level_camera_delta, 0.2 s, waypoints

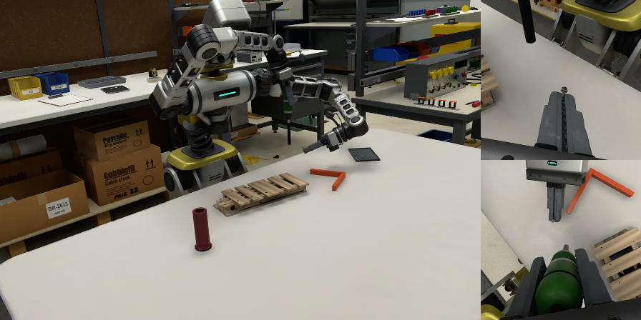R 152 352 1567, 26 96 6, 25 -1 -97, 31. L 213 551 1593, -91 40 5, 15 23 96, 2. Base. Camera 1398, -2 34 94, 100 7 0

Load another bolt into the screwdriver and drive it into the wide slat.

R500498500500500500490 L479494488513494513498 B500500500
